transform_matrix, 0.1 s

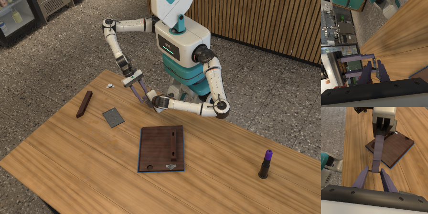R 390 48 158, -9 57 -81, 99 2 -10, 45. L 391 62 158, -2 -82 -57, -8 57 -82, 23. Base. Camera 974 1223 1479, -34 -59 -74, -80 59 -10
right matrix: 0.044 0.995 -0.092 0.390 0.818 0.017 0.574 0.048 0.573 -0.100 -0.813 0.158; gripper: 0.045
left matrix: -0.996 -0.084 -0.025 0.391 -0.027 0.567 -0.823 0.062 0.083 -0.820 -0.567 0.158; gripper: 0.023
base: 0.000 0.000 0.000

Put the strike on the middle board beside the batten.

right matrix: 0.044 0.995 -0.092 0.390 0.818 0.017 0.574 0.047 0.573 -0.100 -0.813 0.158; gripper: 0.035
left gripper: 0.000
